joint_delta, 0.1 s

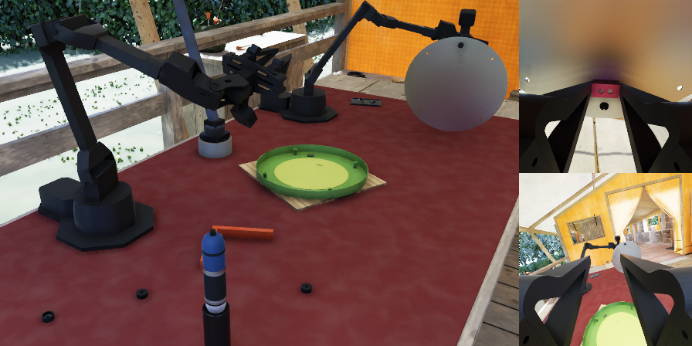R joints 22 -14 127 114 68 -110, 330 -174 359, 14 97 21, 98 -10 -18, 35. L joints -28 34 69 85 107 76, 546 507 272, 17 -99 -1, 99 17 0, 30. Camera 879 -1085 589, -50 75 -43, 83 55 0

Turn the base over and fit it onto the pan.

R489576521544620376501 L528418608515440476495
